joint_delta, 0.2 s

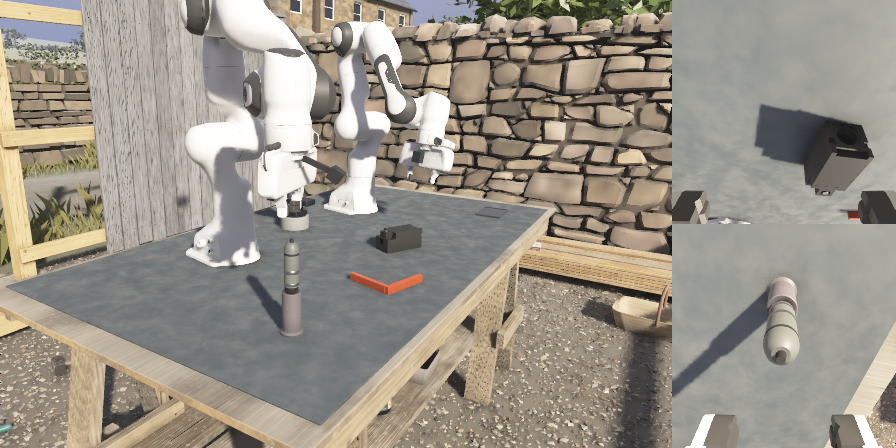R joints -11 -4 -22 134 -1 49 -47, 475 -634 264, 2 0 -100, 26 -97 1, 46. L joints 15 -19 6 164 28 37 -106, 379 212 189, -7 -25 -97, 97 -26 -1, 76. Camera 1057 -1378 490, -52 81 -27, 84 54 2

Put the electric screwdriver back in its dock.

done
